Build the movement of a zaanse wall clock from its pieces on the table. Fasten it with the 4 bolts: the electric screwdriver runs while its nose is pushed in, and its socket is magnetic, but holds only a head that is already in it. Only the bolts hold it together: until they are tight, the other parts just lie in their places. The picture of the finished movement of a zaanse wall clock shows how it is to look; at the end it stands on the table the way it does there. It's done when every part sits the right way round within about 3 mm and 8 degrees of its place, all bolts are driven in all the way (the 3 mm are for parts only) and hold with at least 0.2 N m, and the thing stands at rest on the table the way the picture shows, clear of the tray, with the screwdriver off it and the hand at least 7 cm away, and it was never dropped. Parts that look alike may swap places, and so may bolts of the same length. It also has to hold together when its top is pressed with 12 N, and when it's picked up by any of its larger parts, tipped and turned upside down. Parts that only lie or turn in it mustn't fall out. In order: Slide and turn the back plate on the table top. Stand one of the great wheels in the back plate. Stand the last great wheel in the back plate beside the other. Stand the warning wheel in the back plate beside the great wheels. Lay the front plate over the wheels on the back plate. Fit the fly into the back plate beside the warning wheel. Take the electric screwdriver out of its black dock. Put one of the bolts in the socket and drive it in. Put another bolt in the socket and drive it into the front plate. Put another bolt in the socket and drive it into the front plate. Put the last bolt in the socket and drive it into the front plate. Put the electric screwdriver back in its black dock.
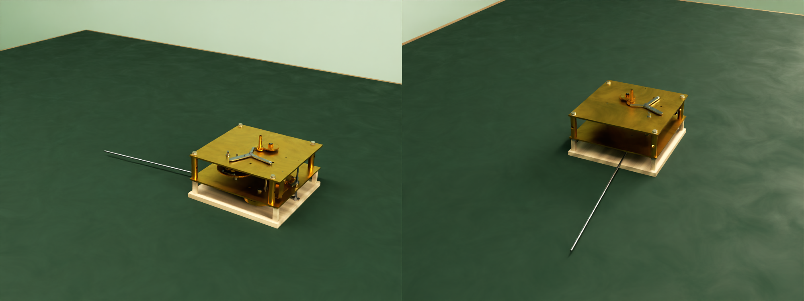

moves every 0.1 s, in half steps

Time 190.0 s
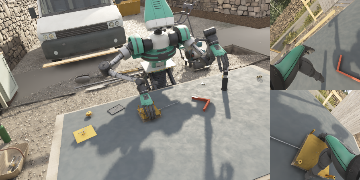C528 R499695525500600500526500404096t513471613i521623612m504621615r488623612l473613596e423633598 L611630537500600500474500596096t515512623i521394624m504394625r487393622l472396602e622645613

R502500500t501496497i500501500m500503499
Ri500501500m500503498r500502498l498506494
Rt501496495i500505495m500507494r500506495l498506493
Rt501496496l498506493
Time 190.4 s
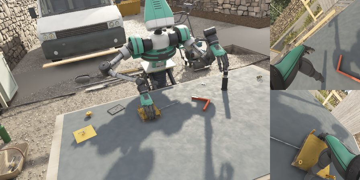C528 R499695525500600500526500404096t515466609i521626610m504627611r488628607l471620589e423633597 L611630537500600500474500596096t515512623i521394624m504394625r487393622l472396602e622645613

Ri500504497l499504496
Rt500498499i500502499m500502499r500502498l499504496
Rt500498499i500502499m500502499
Rt500499499i500501499
R500496500
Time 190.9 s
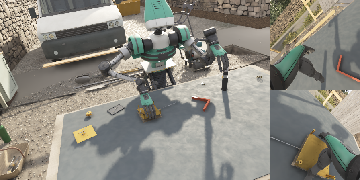C528 R499695525500600500526500404096t515464606i521630607m504630608r487631605l470624585e423633597 L611630537500600500474500596096t515512623i521394624m504394625r487393622l472396602e622645613

R500490500
R500474500
R498454500
R498436500
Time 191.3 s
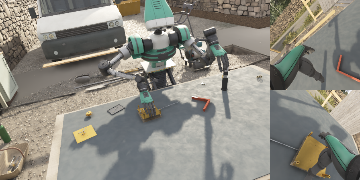C528 R499688525500600500526500403096t515464606i521630607m504630608r487631604l470624585e423632597 L611630537500600500474500596096t515512623i521394624m504394625r487393622l472396602e622645613

R500422500
R500428500
R500444500
R500470500
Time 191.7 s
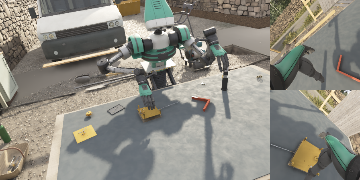C528 R499676525500600499526499404096t515464606i521630607m504630608r487631604l470624585e422628597 L611630537500600500474500596096t515512623i521394624m504394625r487393622l472396602e622645613

R502488500
hold
hold
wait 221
B500501500
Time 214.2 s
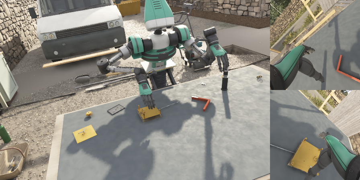C528 R499675525500600500526500404096t515464606i521630607m504630608r487631604l470624585e422627597 L611630537500600500474500596096t515512623i521394624m504394625r487393622l472396602e622645613

B499507500
R500498502 B498517500
B497528500
B496538500
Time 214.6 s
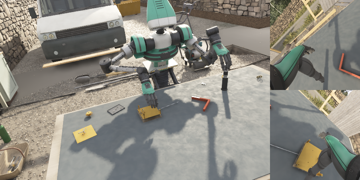C528 R506675528500600500526500404096t515464606i521630607m504630608r487631604l470624585e427627599 L618630539500600500474500596096t515512623i521394624m504394625r487393622l472396602e628645615

B495547500
B494554500
B493558500
B493561500
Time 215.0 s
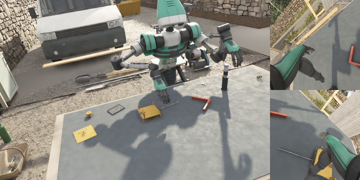C528 R528675536500600500526500404096t515464606i521630607m504630608r487631604l470624585e447627607 L639630548500600500474500596096t515512623i521394624m504394625r487393622l472396602e647645623

B493562500
B493561500
B494557500
R498500500 B495551500
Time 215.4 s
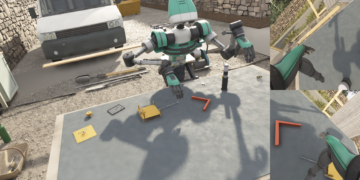C528 R551675546500600500526500404096t515464606i521630607m504630608r487631604l470624585e470627616 L662630557500600500474500596096t515512623i521394624m504394625r487393622l472396602e670645632

B495543500
B496533500
B497523500
B499512500
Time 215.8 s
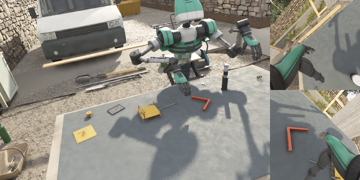C528 R562675550500600500526500404096t515464606i521630607m504630608r487631604l470624585e483627622 L674630562499600500474500596096t515512623i521394624m504394625r487393622l472396602e684645637

hold
hold
hold
hold
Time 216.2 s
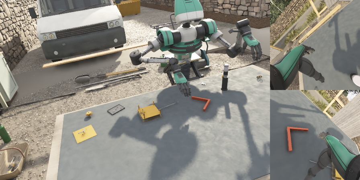C528 R562675550500600500526500404096t515464606i521630607m504630608r487631604l470624585e484627622 L673630562500600500474500597096t515512623i521394624m504394625r487393622l472396602e685645638

hold
hold
hold
hold
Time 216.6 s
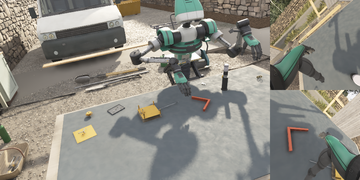C528 R562675550500600500526500404096t515464606i521630607m504630608r487631604l470624585e484627622 L674630562500600500474500596096t515512623i521394624m504394625r487393622l472396602e685645638

hold
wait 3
Lm500501500
Li498500500m500515500r500508501l500501501
Li496500500m500547485r500538496l502520507
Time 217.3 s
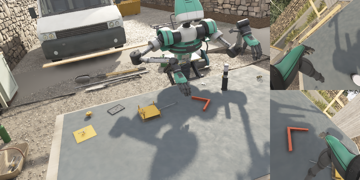C528 R562675550500600500526500404096t515464606i521630607m504630608r487631604l470624585e484627622 L674630562500600500474500596096t515512623i520394624m504405625r487399622l472397603e685645638

Li495500500m501554465r502562471l505552498
Lm502540454r502552451l507562471
Li498500500m502516465r503525452l505540452
hold
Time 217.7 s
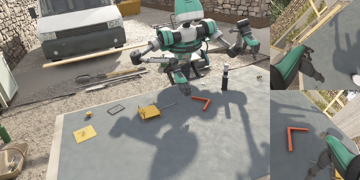C528 R562675550500600500526500404096t515464606i521630607m504630608r487631604l470624585e484627622 L674630562500600500474500596072t515512623i516395624m506455577r490460571l479463569e685645638

hold
Lm500501499l501500498
Ll501500498
Lr500499499
hold
Ll500499499
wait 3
L500500502500502500500t500495501i500504501
